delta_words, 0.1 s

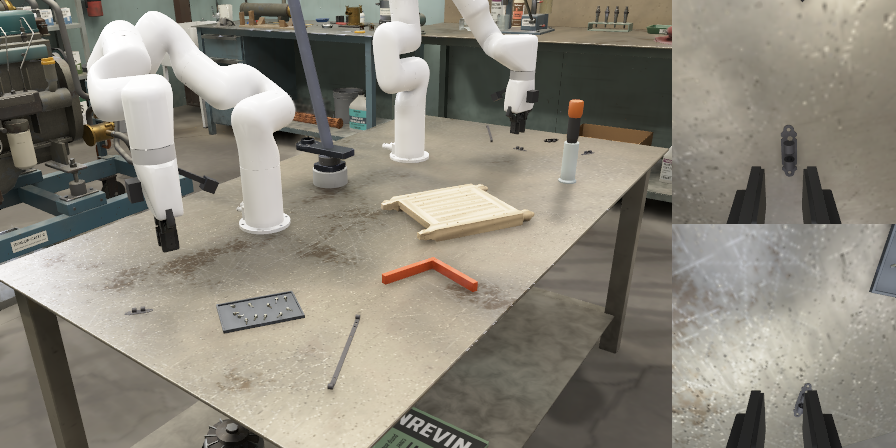R -333 465 1057, 1 100 1, 48 0 -88, 22. L 574 516 1972, -1 100 -1, 78 1 63, 22. Camera 596, -1 39 92, 100 3 0

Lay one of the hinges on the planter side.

R left 36 down 26 near 23 cw 9 tipleft 1 L right 4 down 7 away 5 tipaway 1 ccw 2 open 1
